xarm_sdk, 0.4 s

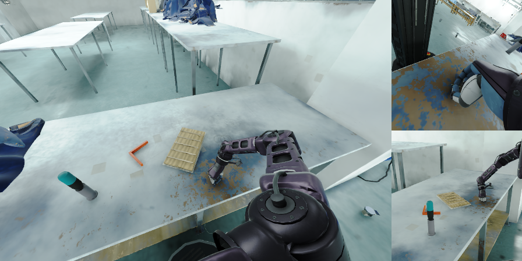R 315 -317 -3, -22 -1 -97, -4 100 0, 0, tips 15 32 90, 16 43 91, 6 36 58, -8 34 51, -18 33 46. Base. Head -34 44. Camera 118 -49 691, 59 -40 -70, -56 -83 0
arm.set_servo_cartesian([315.0, -316.8, -3.3, -180.0, -13.0, -177.8])
arm.set_gripper_position(0)
arm.move_thumb(14.7, 31.6, 89.7)
arm.move_index(16.1, 42.7, 91.0)
arm.move_middle(5.8, 36.2, 58.0)
arm.move_ring(-8.1, 34.4, 51.3)
arm.move_little(-17.8, 33.3, 46.5)
base.move(0.0, 0.0, 0.0)
head.move(-34.0, 44.5)

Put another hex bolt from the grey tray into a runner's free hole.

arm.set_servo_cartesian([315.5, -317.4, -1.6, -179.9, -13.0, -177.8])
arm.move_thumb(14.9, 33.2, 89.3)
arm.move_index(16.1, 41.1, 90.7)
arm.move_middle(5.7, 36.1, 58.5)
arm.move_ring(-8.1, 34.6, 51.1)
arm.move_little(-17.6, 33.3, 46.4)
base.move(0.0, -0.1, 0.0)
